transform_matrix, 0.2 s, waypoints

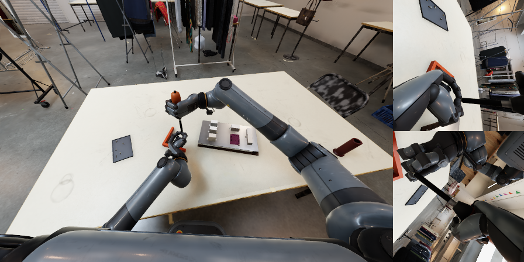R 549 145 255, 44 90 -6, -90 44 -3, 0, tips 38 58 105, 24 37 69, 6 36 69, -13 33 63. L 525 85 106, 92 -37 15, -39 -72 57, 0, tips 17 -39 107, 24 -50 109, 6 -45 65, -13 -42 58. Base. Camera 127 3 601, 64 2 -77, 4 -100 0
right matrix: 0.005 -0.899 0.438 0.549 -0.066 0.437 0.897 0.145 -0.998 -0.034 -0.057 0.255; gripper: 0.000; thumb: 0.038 0.058 0.105; index: 0.024 0.037 0.069; middle: 0.006 0.036 0.069; ring: -0.013 0.033 0.063
left matrix: 0.108 -0.387 0.916 0.525 0.582 -0.722 -0.374 0.085 0.806 0.573 0.148 0.106; gripper: 0.000; thumb: 0.017 -0.039 0.107; index: 0.024 -0.050 0.109; middle: 0.006 -0.045 0.065; ring: -0.013 -0.042 0.058
base: 0.000 0.000 0.000

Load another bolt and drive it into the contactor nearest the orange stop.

right matrix: 0.002 -0.899 0.438 0.548 -0.069 0.437 0.897 0.145 -0.998 -0.032 -0.061 0.255; thumb: 0.037 0.060 0.104; index: 0.023 0.046 0.056; middle: 0.008 0.045 0.058; ring: -0.012 0.044 0.055
left matrix: 0.107 -0.388 0.916 0.526 0.582 -0.722 -0.374 0.083 0.806 0.573 0.148 0.107; thumb: 0.019 -0.043 0.105; index: 0.024 -0.048 0.107; middle: 0.006 -0.044 0.065
